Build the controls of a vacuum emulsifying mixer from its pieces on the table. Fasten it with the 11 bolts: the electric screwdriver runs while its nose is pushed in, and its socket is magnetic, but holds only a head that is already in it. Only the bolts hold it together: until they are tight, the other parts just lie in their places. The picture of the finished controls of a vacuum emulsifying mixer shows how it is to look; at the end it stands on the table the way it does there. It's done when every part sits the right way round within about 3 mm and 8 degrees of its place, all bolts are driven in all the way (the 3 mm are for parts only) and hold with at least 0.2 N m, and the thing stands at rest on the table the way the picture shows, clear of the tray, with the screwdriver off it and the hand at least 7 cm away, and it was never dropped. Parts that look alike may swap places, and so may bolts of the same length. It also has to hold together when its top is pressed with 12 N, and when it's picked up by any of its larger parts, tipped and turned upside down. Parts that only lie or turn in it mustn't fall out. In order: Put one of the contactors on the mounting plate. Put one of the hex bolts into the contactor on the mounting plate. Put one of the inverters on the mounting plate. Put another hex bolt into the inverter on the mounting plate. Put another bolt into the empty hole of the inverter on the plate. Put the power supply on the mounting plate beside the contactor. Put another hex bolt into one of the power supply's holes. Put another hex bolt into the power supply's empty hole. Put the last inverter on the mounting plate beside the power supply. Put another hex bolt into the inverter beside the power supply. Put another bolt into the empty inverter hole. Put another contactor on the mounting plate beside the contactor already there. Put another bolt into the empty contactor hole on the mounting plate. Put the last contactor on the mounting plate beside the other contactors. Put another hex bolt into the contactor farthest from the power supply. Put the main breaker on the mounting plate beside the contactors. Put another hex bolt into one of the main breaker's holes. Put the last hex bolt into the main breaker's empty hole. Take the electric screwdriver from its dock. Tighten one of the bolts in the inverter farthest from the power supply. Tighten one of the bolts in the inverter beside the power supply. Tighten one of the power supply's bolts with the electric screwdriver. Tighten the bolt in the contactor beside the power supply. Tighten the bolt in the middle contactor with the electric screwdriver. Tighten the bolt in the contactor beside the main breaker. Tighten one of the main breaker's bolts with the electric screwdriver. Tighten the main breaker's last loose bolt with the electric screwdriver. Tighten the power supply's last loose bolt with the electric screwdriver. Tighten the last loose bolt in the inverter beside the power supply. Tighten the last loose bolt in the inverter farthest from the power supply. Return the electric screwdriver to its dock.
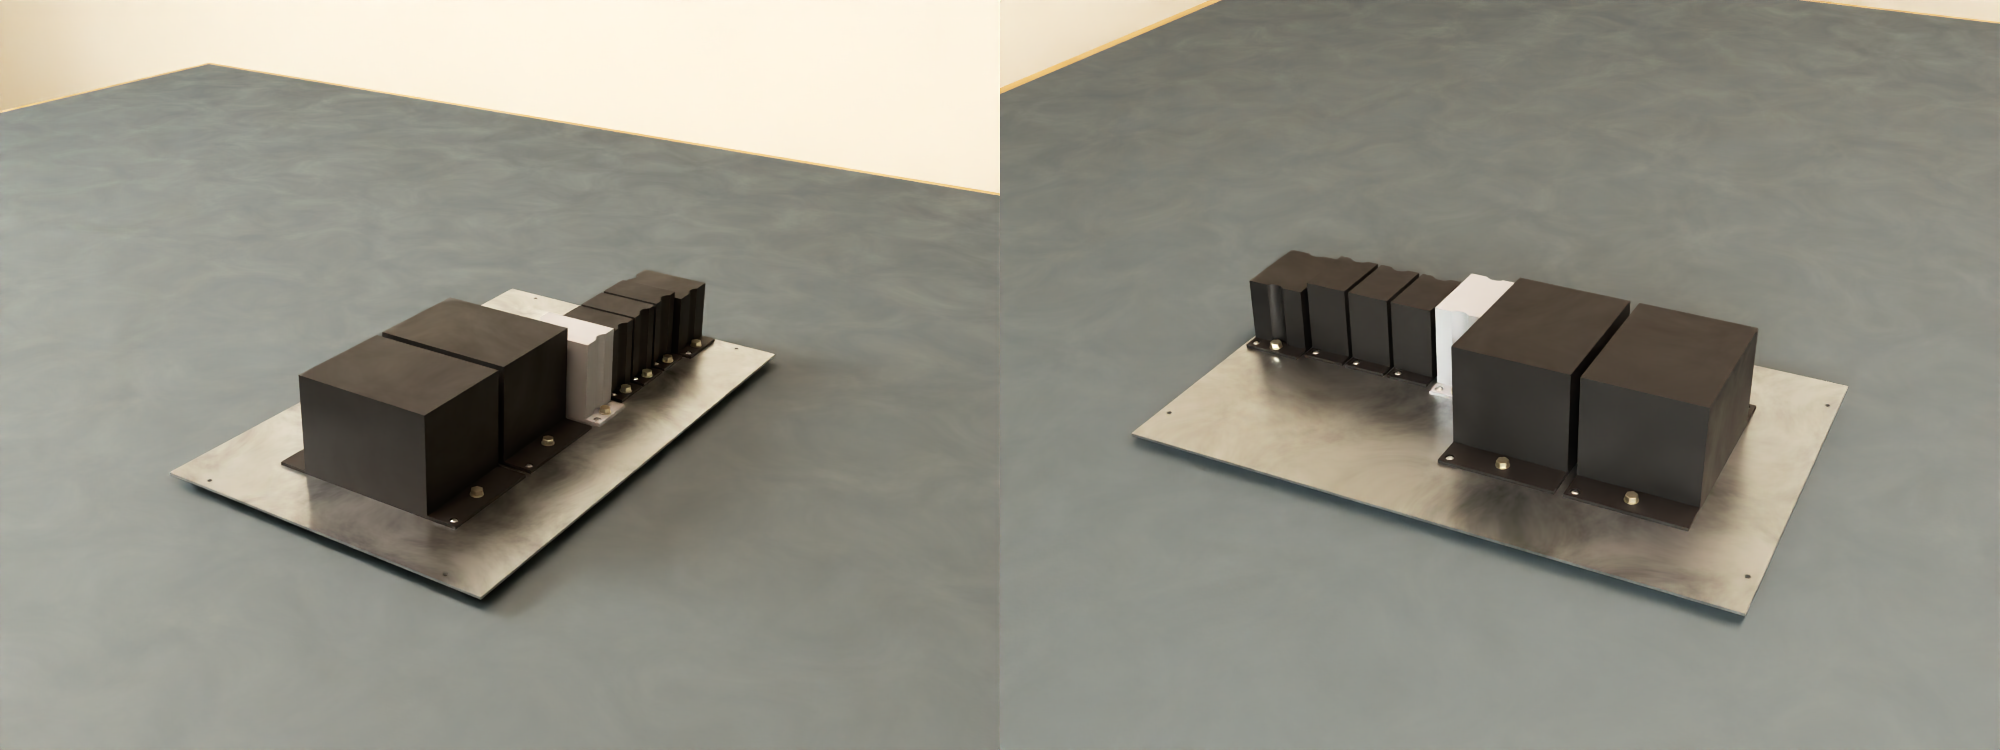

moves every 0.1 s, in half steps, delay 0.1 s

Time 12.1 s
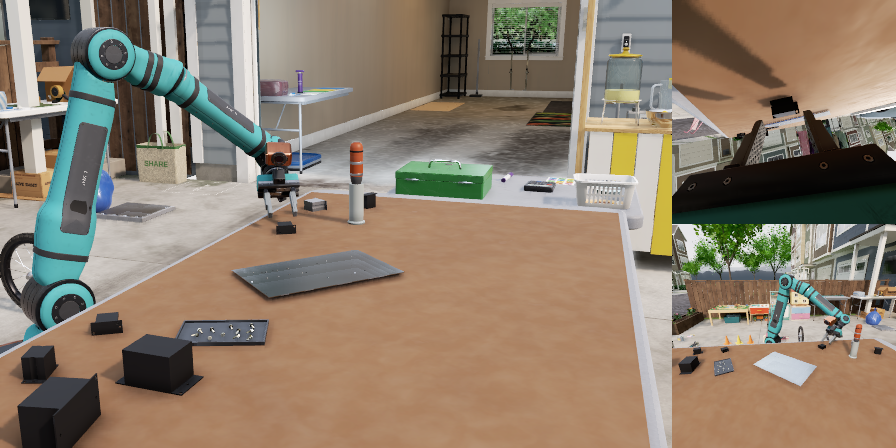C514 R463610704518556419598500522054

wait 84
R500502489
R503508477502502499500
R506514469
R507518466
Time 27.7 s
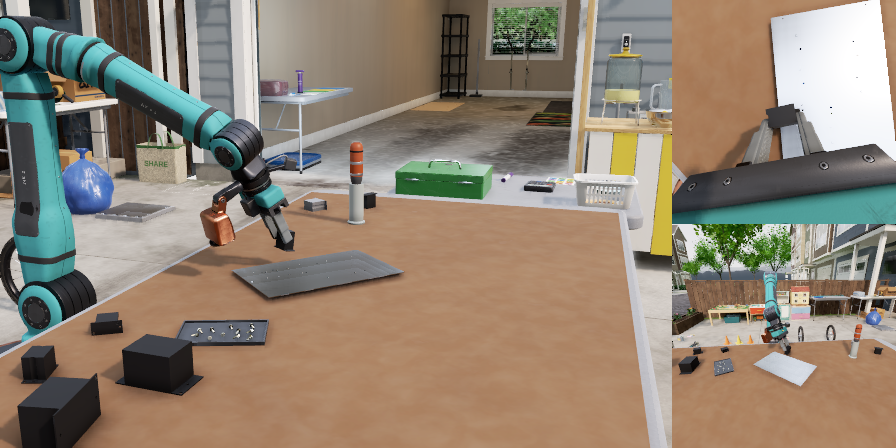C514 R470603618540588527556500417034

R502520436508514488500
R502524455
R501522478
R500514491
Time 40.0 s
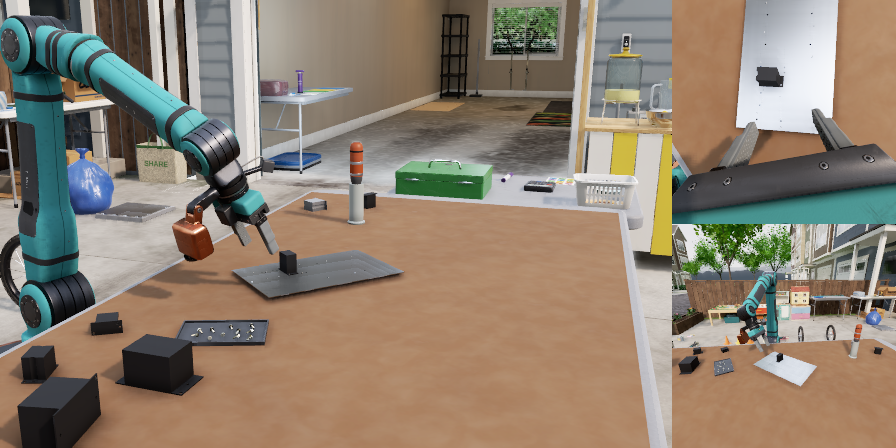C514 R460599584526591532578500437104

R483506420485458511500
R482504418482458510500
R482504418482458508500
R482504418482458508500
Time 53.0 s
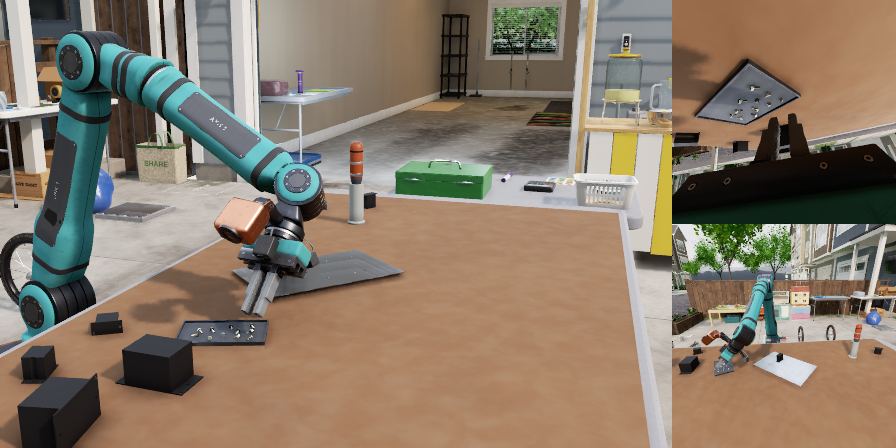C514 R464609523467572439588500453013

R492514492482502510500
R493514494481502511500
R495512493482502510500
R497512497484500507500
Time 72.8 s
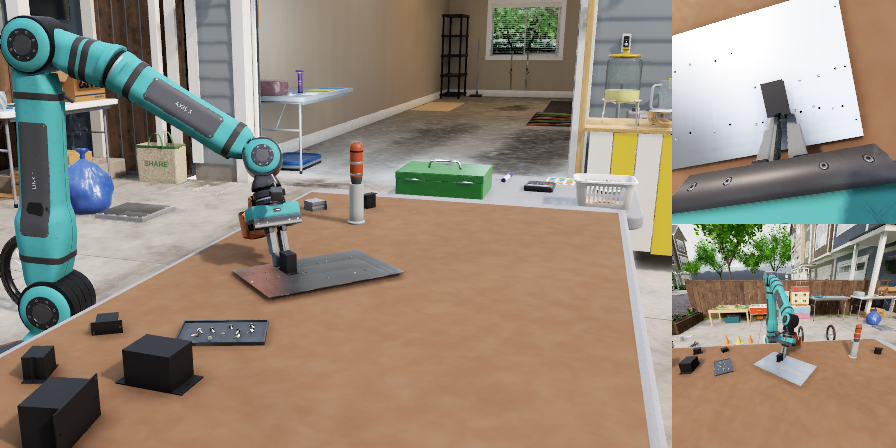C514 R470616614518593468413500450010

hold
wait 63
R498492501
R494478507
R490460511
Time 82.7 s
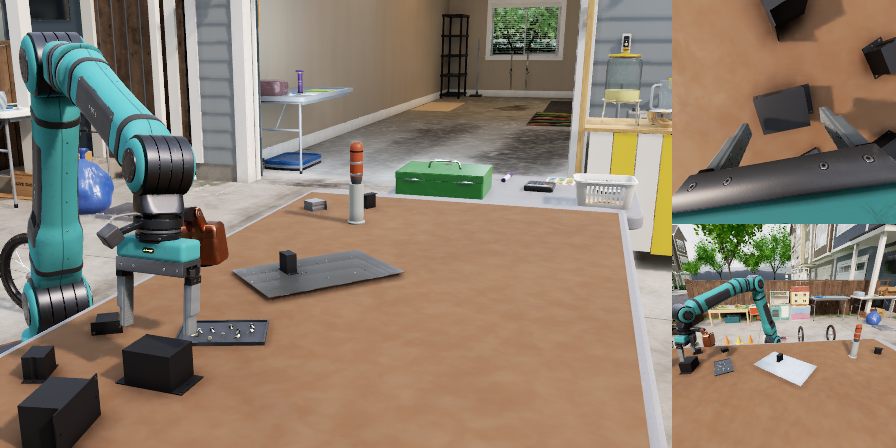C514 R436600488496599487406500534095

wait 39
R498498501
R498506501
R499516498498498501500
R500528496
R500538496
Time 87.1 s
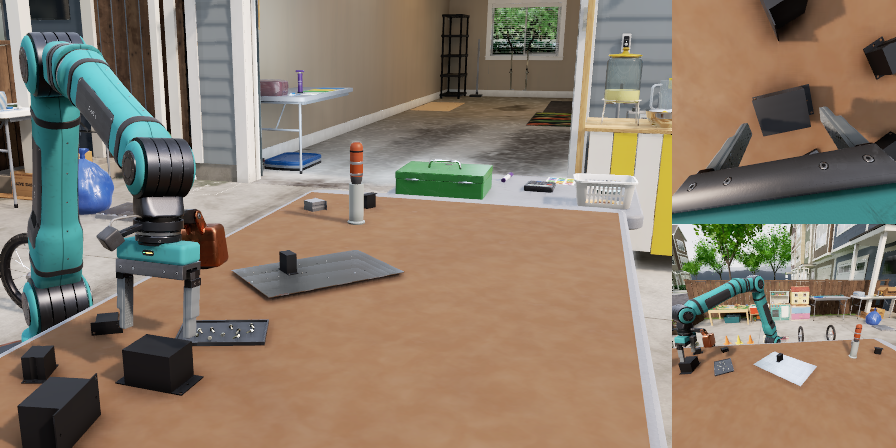C514 R436602488495599487406500534095

R498542496
R497544497
R497540497
R497532497
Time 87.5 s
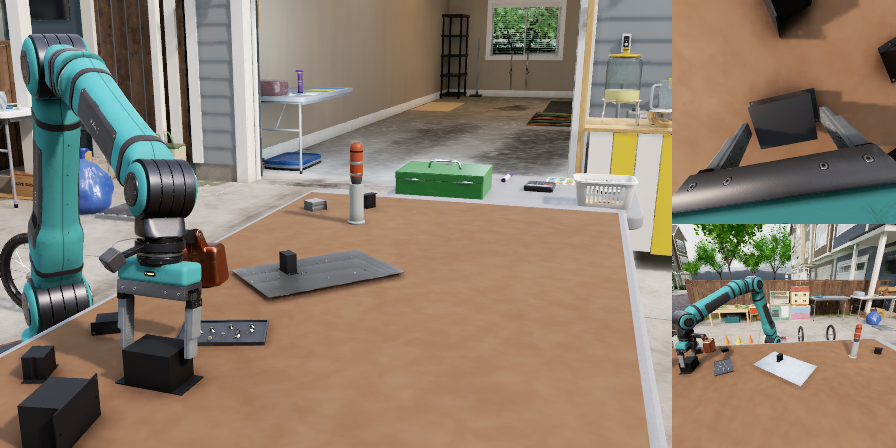C514 R435611487495599487406500534095

R497524499
R497518499
R497512499
R496508500
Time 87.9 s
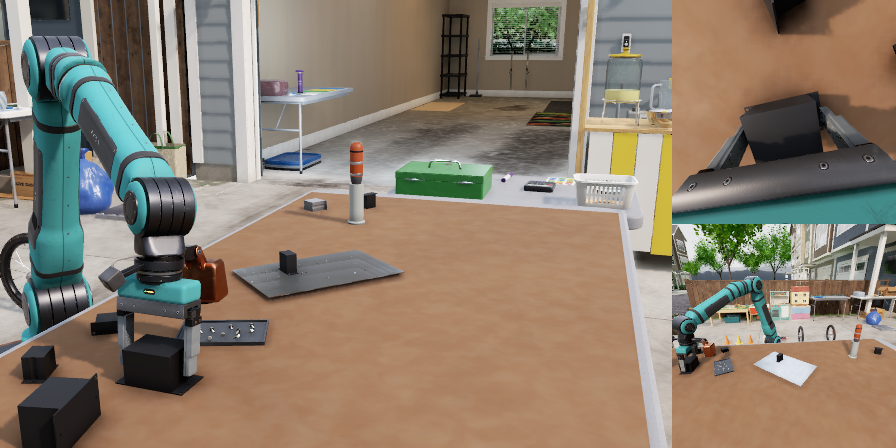C514 R435615486495599487406500534095

R496504502
hold
hold
R499496503500500500460
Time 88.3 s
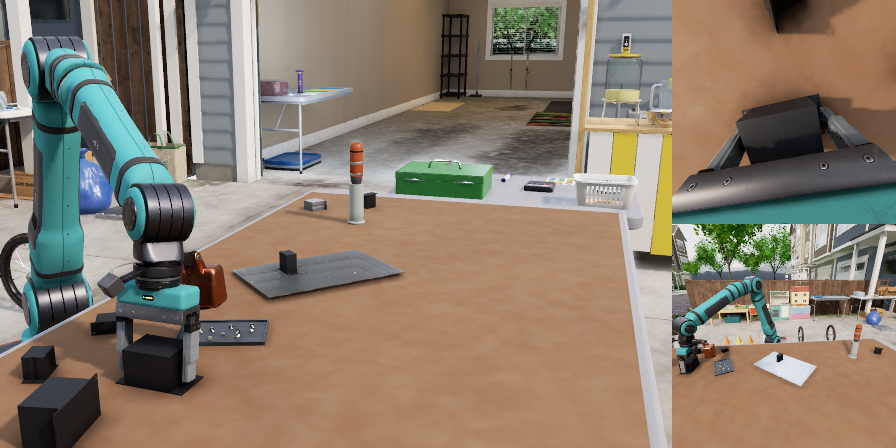C514 R435617486495599487406500534095

R499496503500500500460
R499496503500500500460
R499496503498500501490
R498496501498500501490
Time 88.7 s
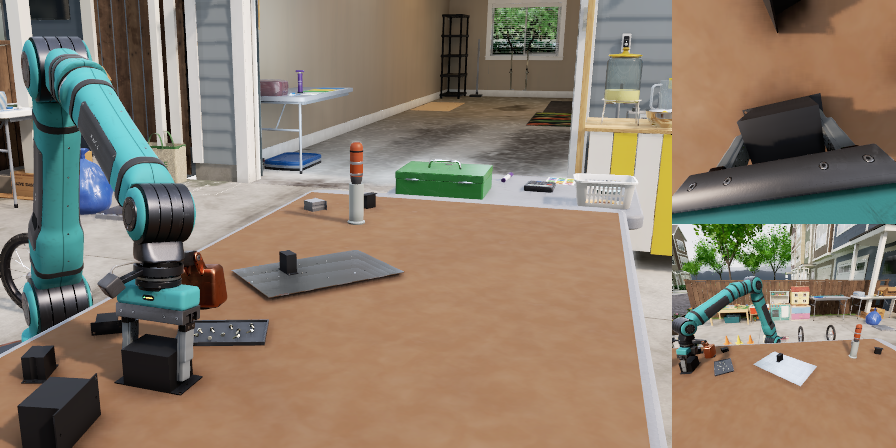C514 R435617486495599487406500534077

R498496501500500500490
hold
hold
R499496503
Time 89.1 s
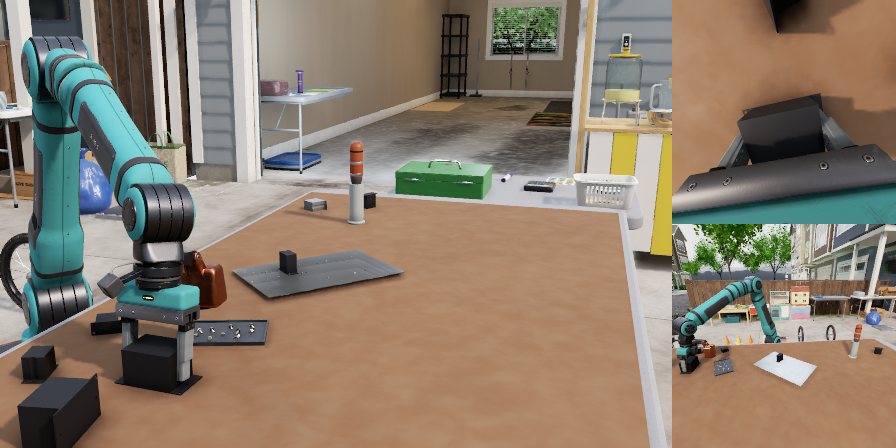C514 R435617486495599487406500534077

hold
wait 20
R501484502
R502466504
R505442511
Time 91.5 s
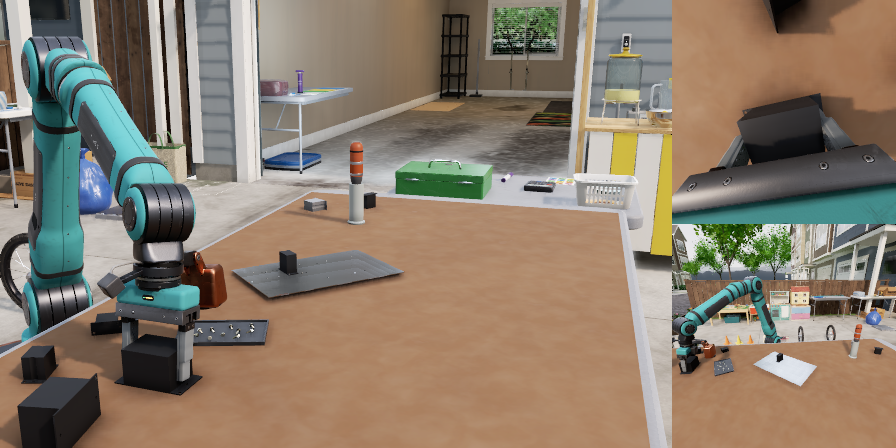C514 R435616486495599487406500534077

R510422524500502500500
R523418547500506500500
R537422569500510500500
R549438592500514500500
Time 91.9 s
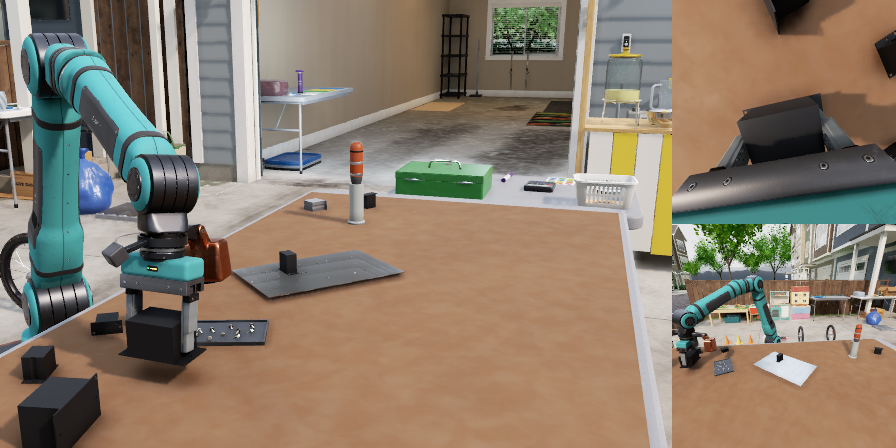C514 R438603491495599487407500536077

R556452609500516500500
R559468616500518500500
R562476617499520498500
R561482615501520497500
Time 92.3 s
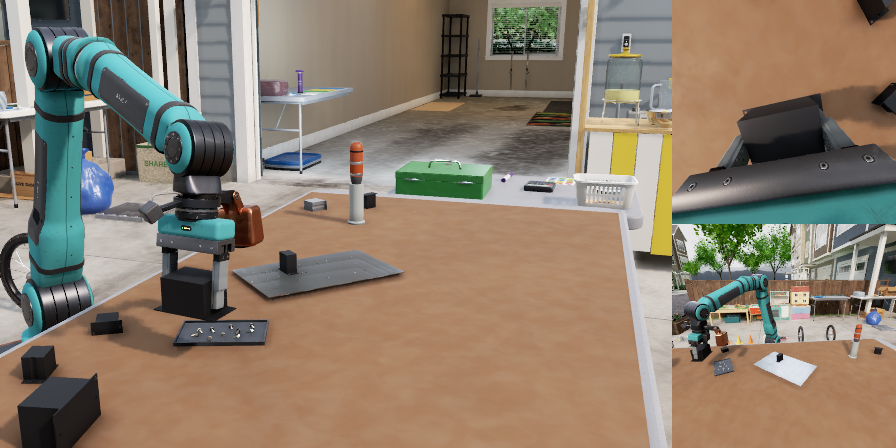C514 R448596510493599487411500545077

R562486617502518499500
R562486617502518499500
R564486616502518499500
R564488616502520499500
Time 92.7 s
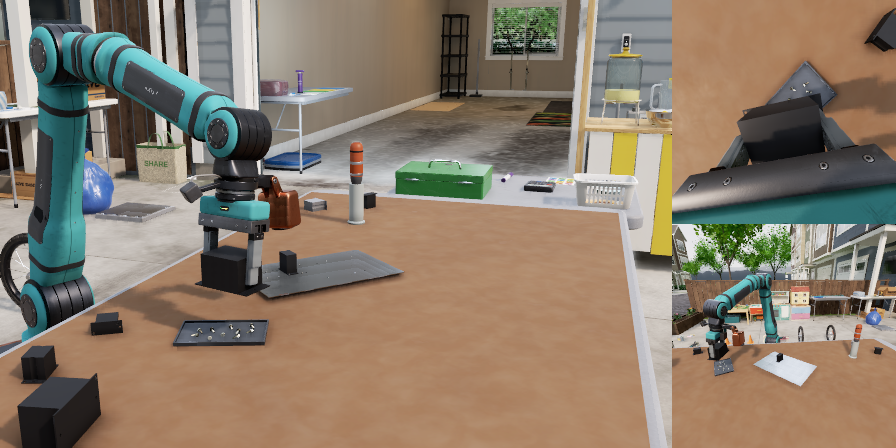C514 R461593533492599488418500557077

R564494616502520499500
R562498617500520500500
R561502620500518500500
R564502621501518497500
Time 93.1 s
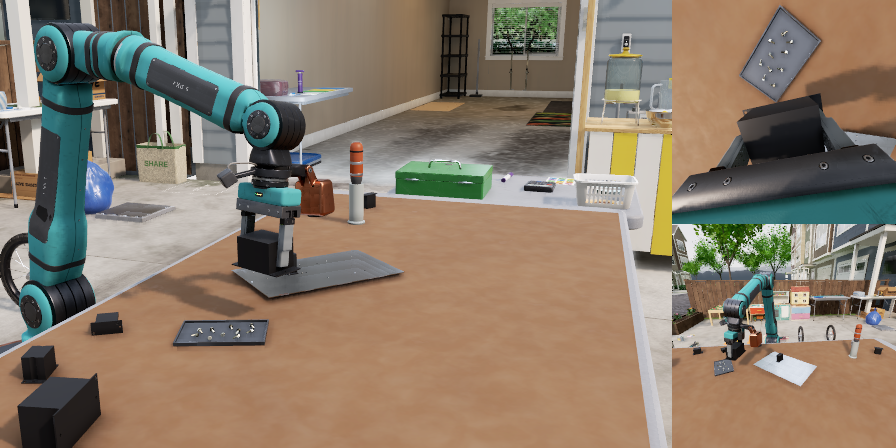C514 R470593552490599489425500566077

R564502621501518497500
R563502619501520497500
R562506617502520499500
R562512617502520499500
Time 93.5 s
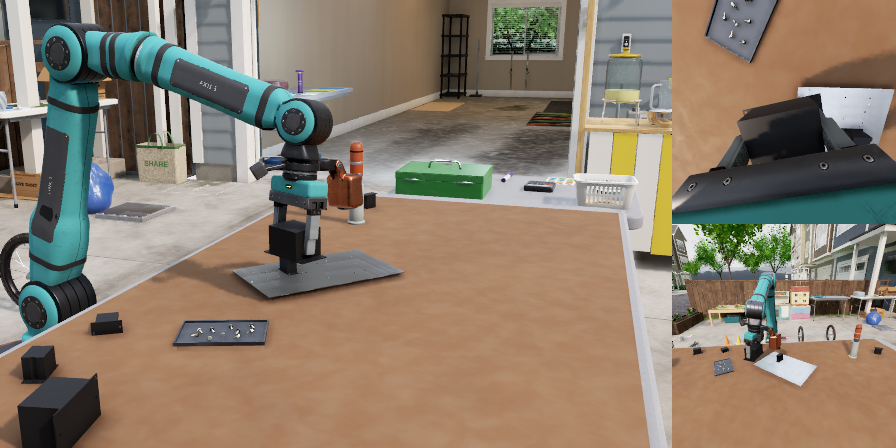C514 R482594573490599490433501574077

R562522617502518499500
R560528618502518499500
R557530615502518499500
R557532610502518499500
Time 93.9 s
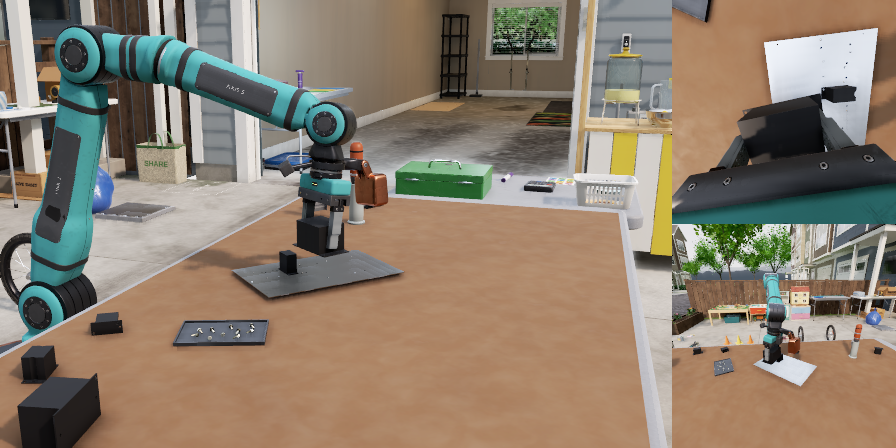C514 R493598594489599492442500582077

R556536604501514497500
R552540593500510500500
R543540577500506500500
R532538554502504499500
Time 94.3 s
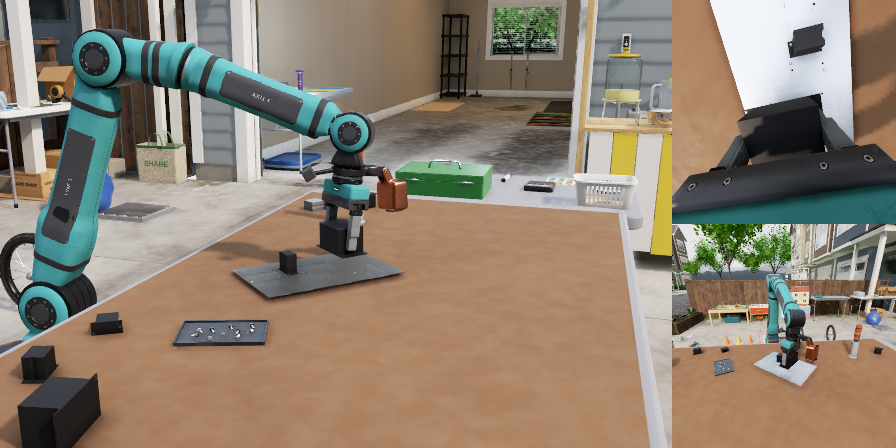C514 R502605612488599493449500586077

R521532532
R512522517
hold
hold
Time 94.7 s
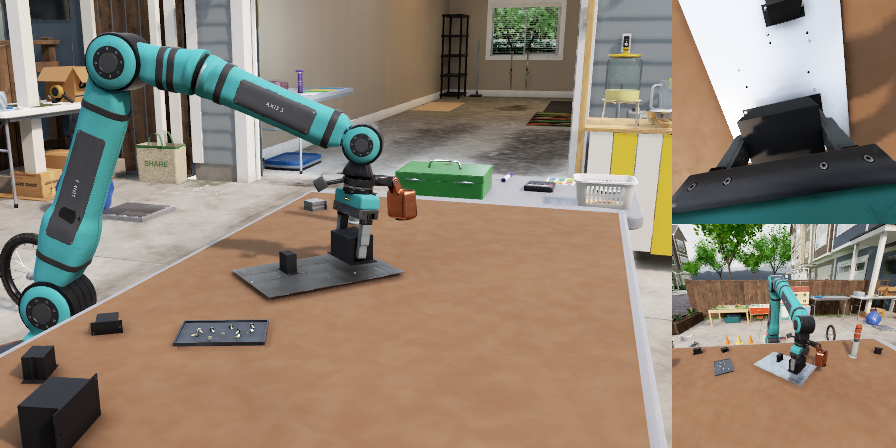C514 R506611618488599494450500587077

hold
hold
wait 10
R498498501
R501504502
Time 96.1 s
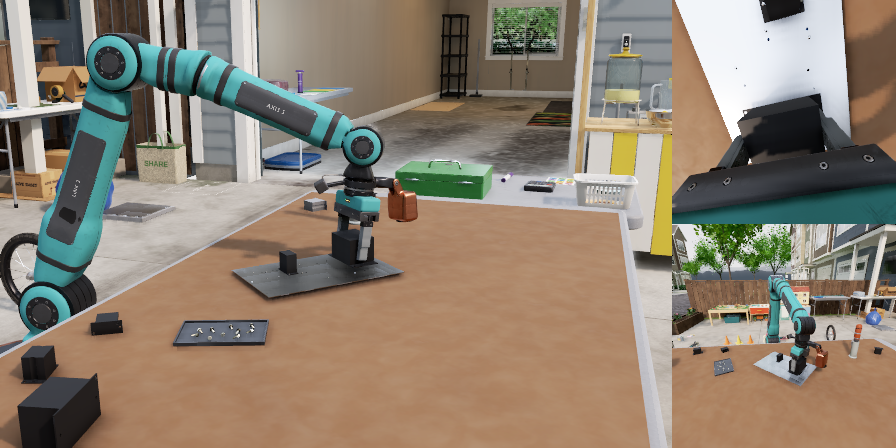C514 R506611618488599494450500587077

R501510502
R501512502
R500510500
R500506500
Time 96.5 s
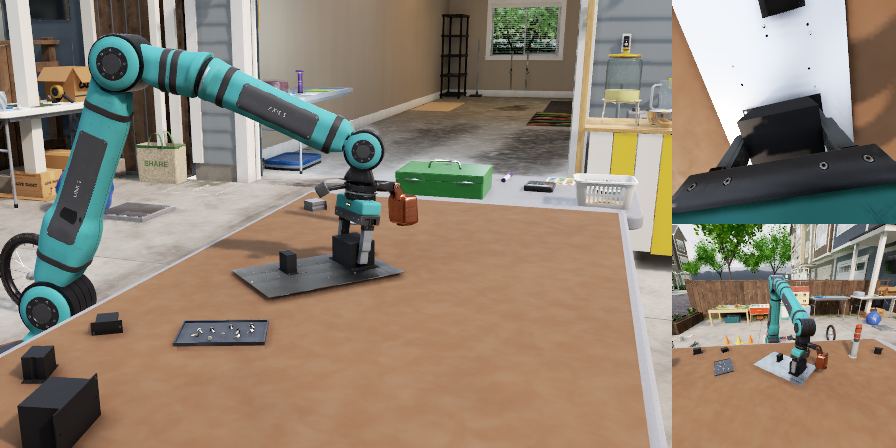C514 R507614619488599494450500587077

R499504503
hold
hold
hold
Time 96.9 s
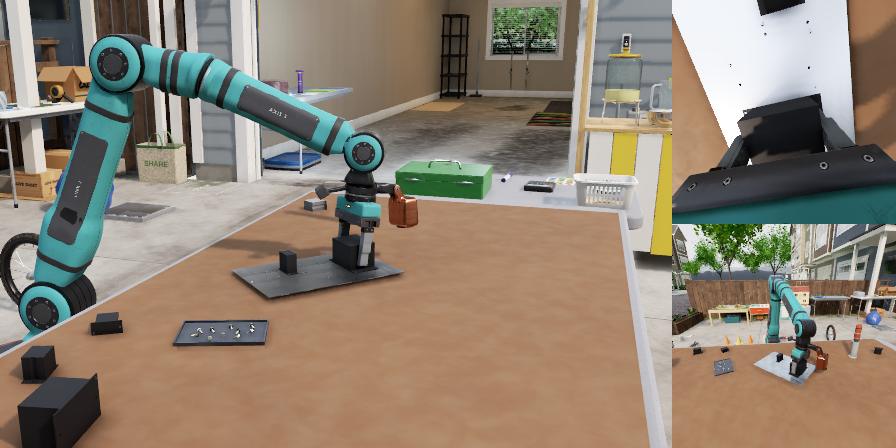C514 R507615619488599493450500587077

R500500500
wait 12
R500500500502500499514
R500502500502500499508
hold
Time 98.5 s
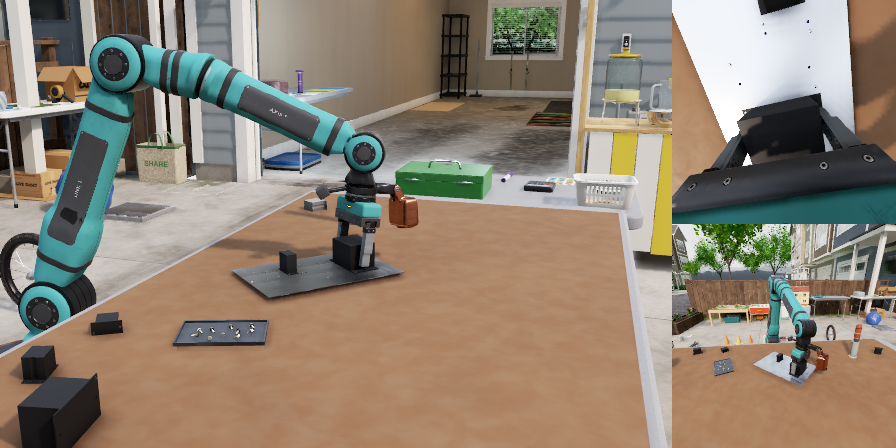C514 R507615619488599493450500587085

hold
hold
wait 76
R498494501
R499478503
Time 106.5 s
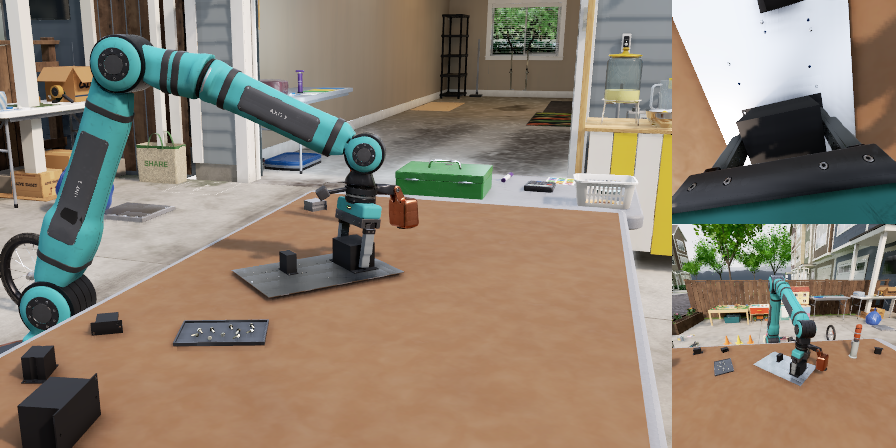C514 R507615619488599494450500587085

R502462504
R503450503
R503446503
R502444504
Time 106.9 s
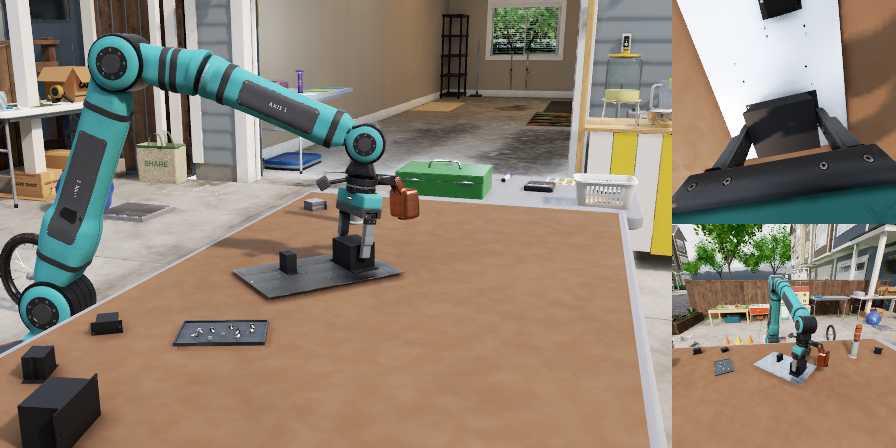C514 R508608619488599494450500587085

R502444504
R502436499499498498500
R499432487501496497500
R484432459505490491500
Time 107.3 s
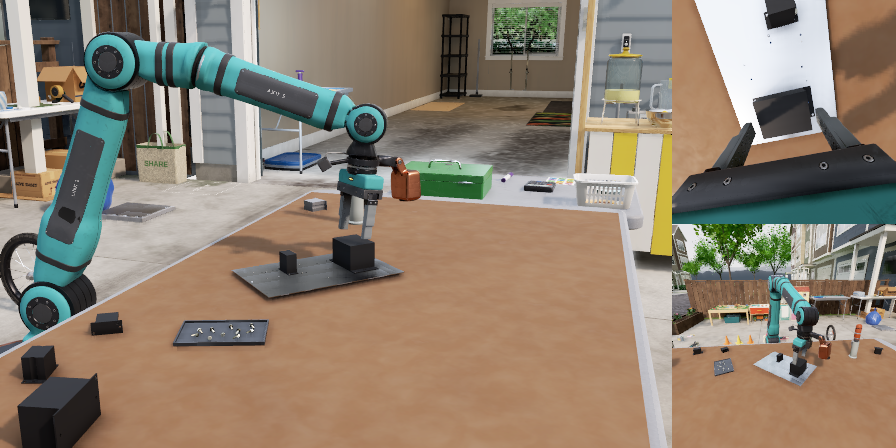C514 R508597619489599493449500586085

R470444430510482487460
R455466406512476482460
R449490398515472480460
R444506396517470479460
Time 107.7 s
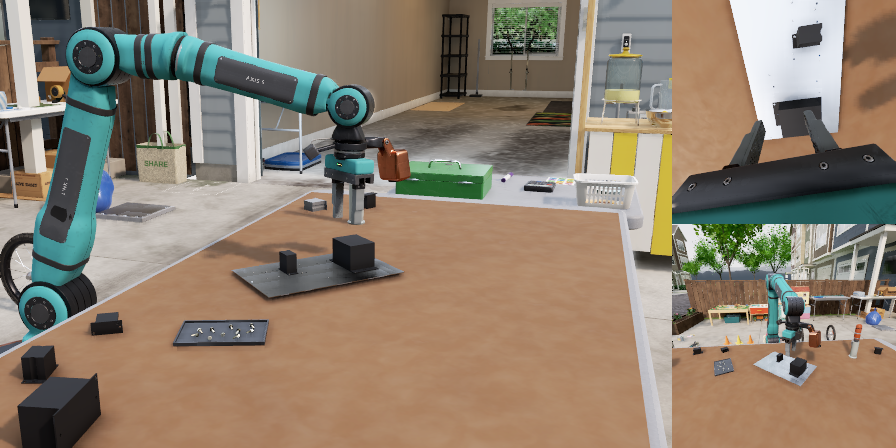C514 R502590605499600500438500579036

R443514394517470479478
R442514397517470479500
R442514397518470481500
R438512398521470482500
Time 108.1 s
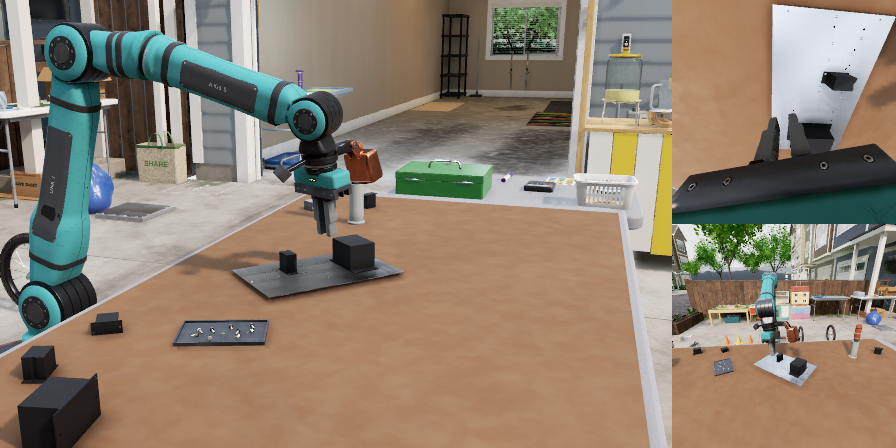C514 R492593586511599513424500565014

R434510400521470484500
R432510399521468484500
R434510398522468486500
R435510395523470488500
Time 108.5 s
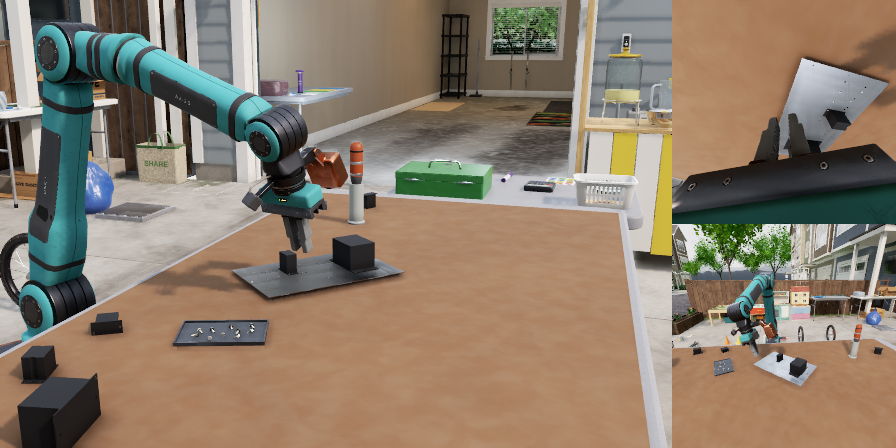C514 R480595567517594529413501549014

R435510395524470490500
R435510397525470491500
R436508399525468491500
R438508398525468493500
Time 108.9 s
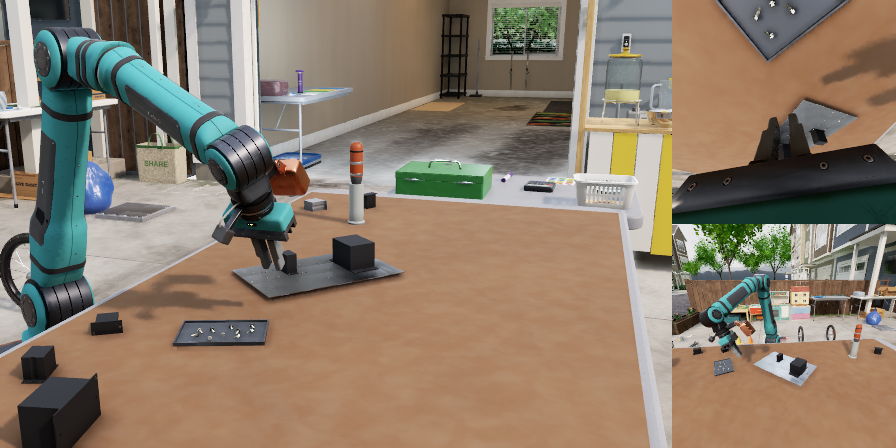C514 R467597545515586549404501529014

R438508398524470494500
R440510404523474497500
R443514414519478498500
R449522428513484501500
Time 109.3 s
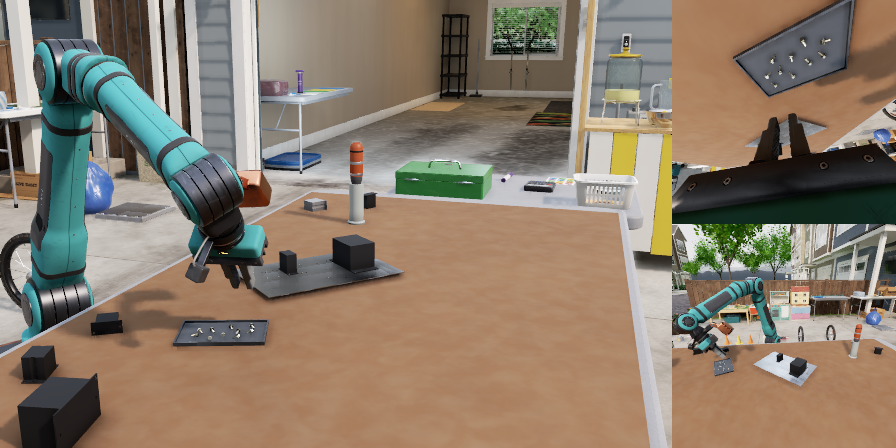C514 R458599529510579561401501515014

R459530446507490501500
R473532468
R484530488501498502500
R493518499
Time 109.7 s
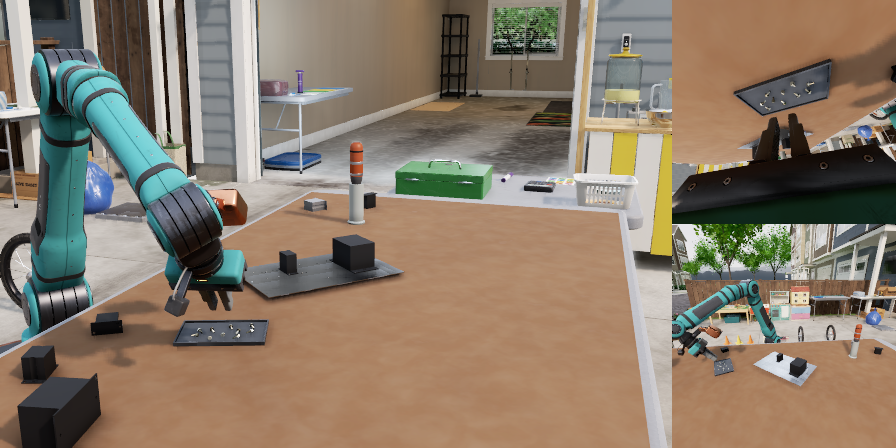C514 R452606522507576564401501510014

R496506502
hold
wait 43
R499498503
R499502507504500500500
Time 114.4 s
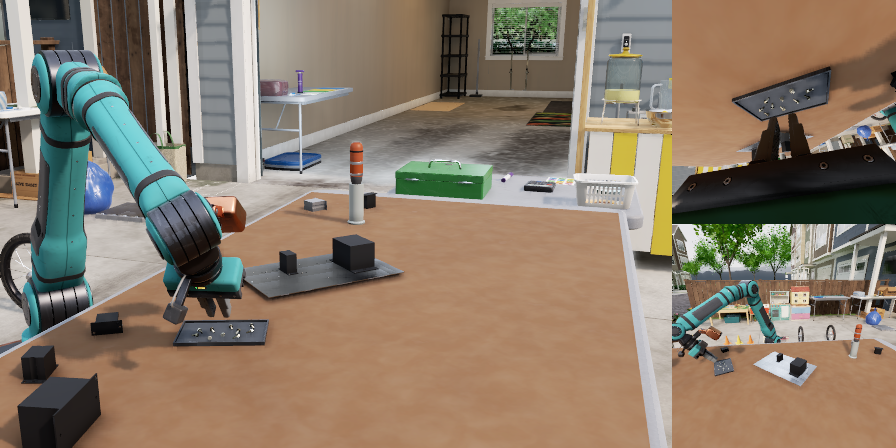C514 R452606522507576564401500510014

R499508512510500498500
R499512513514500498500
R499514513516502497500
R500516515519502498500
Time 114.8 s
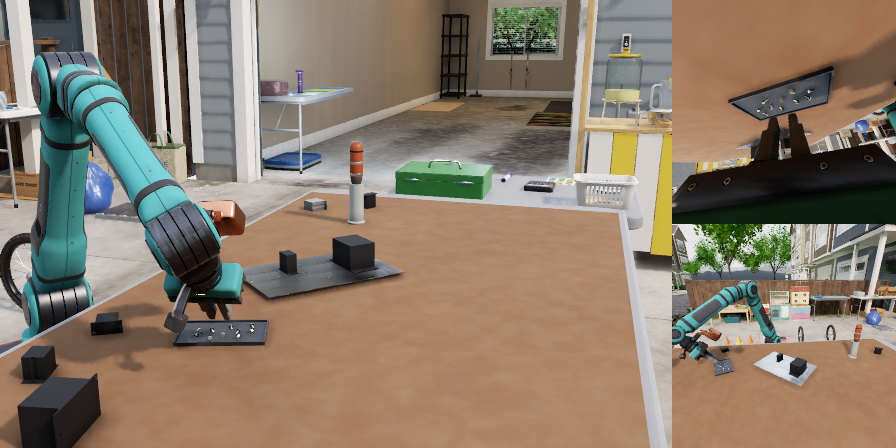C514 R452609524508570571401500511014

R498516516521502497500
R499516513521502497500
R500514511518500496500
R501514506516500497500
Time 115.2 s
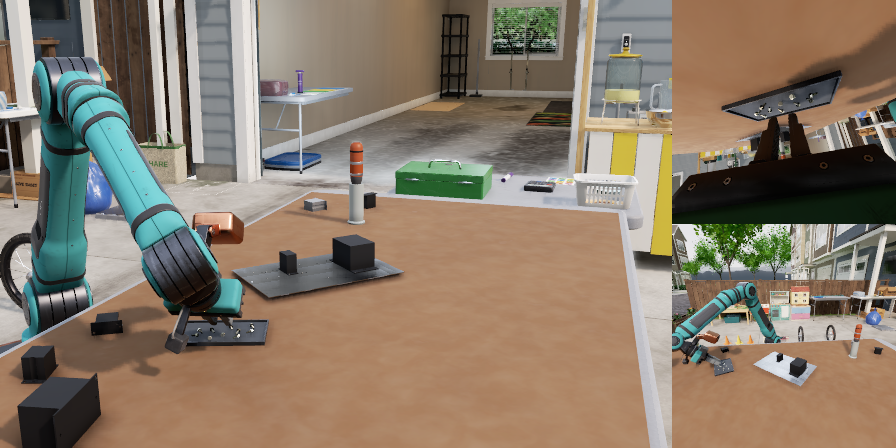C514 R452612525509562578401500512014

R501512506513500499500
R498512505
R498510505
R497510503
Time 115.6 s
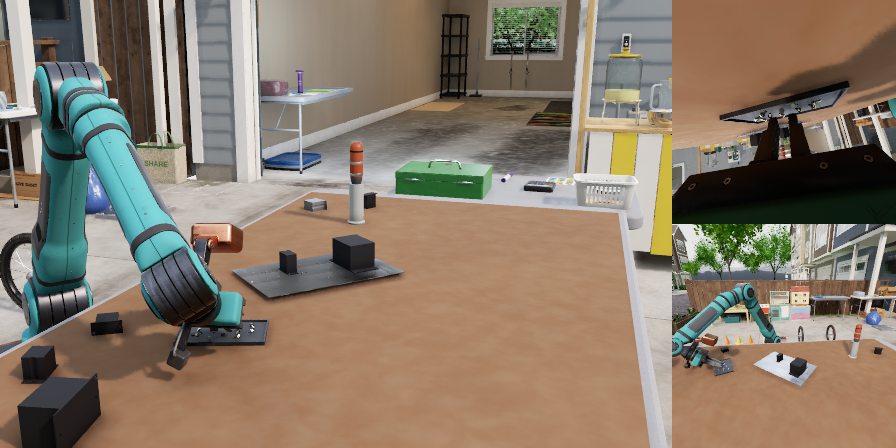C514 R452615526510557581401500512014

R498508501
hold
hold
hold
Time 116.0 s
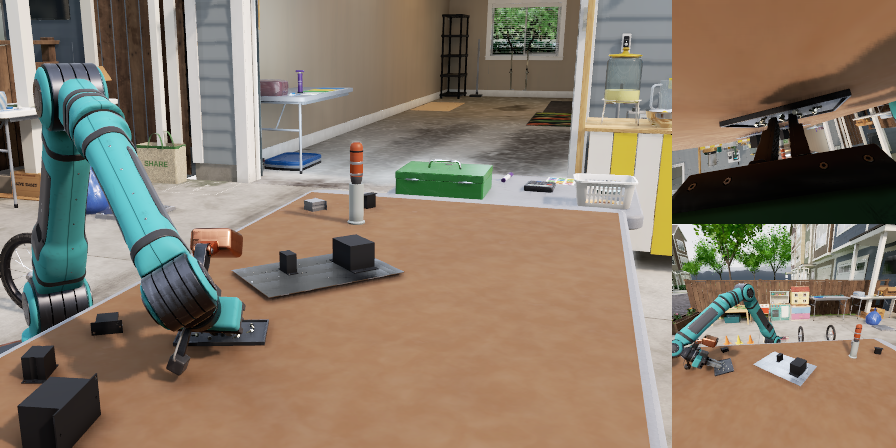C514 R452616526510557581401500512014

hold
hold
hold
hold
R499498503500500500486
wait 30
R499486503
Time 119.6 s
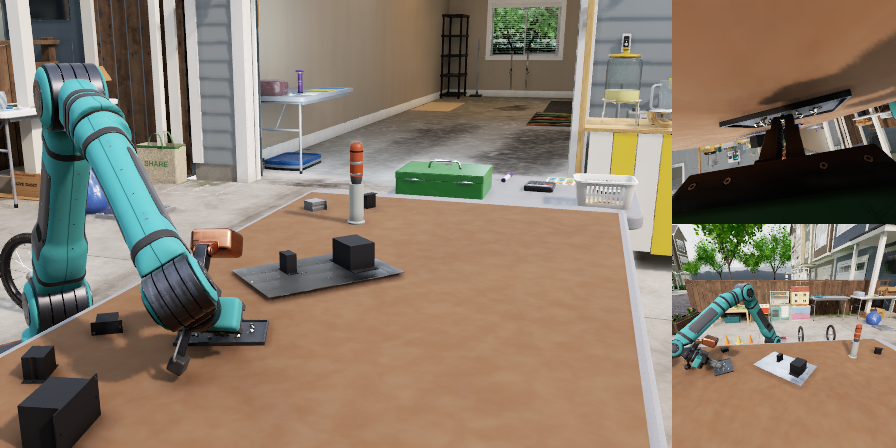C514 R452616526510557581401500512006

R497470503
R496448511497500499500
R493434523496498500500
R487430545489496500500
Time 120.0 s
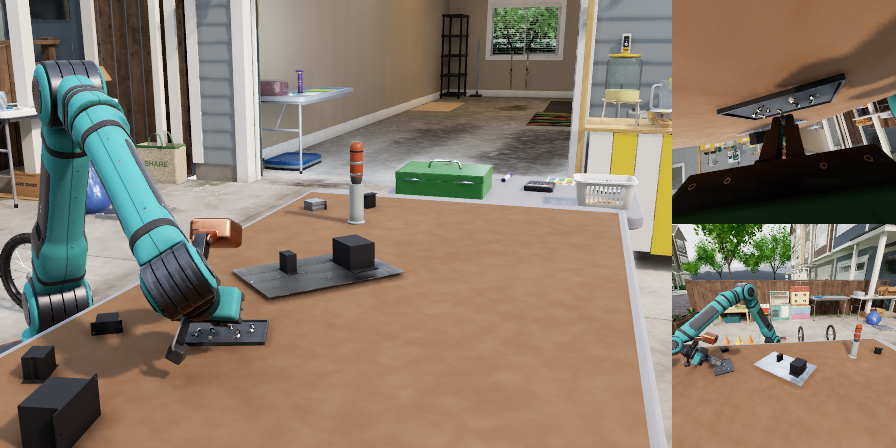C514 R452609527510558581401500512006

R479440568483492501500
R472456591475488502500
R465476605470484502500
R462492613466482502500
